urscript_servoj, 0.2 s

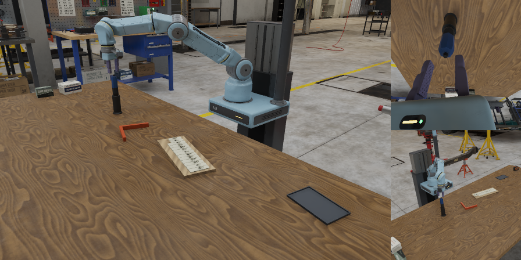R joints 14 53 -30 48 -7 100 3, 662 -286 225, 0 0 -100, 94 35 0, 39. Torso joints 455. Base. Camera 1271 1107 551, -58 -71 -40, -77 63 0
servoj([0.2501, 0.9336, -0.5263, 0.8419, -0.1190, 1.7385, 0.0459])
rq_move(116)
set_torso([0.455])
set_base([0.000, 0.000, 0.0000])

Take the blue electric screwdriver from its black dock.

servoj([0.2489, 0.9394, -0.5220, 0.8636, -0.1024, 1.7078, 0.0541])
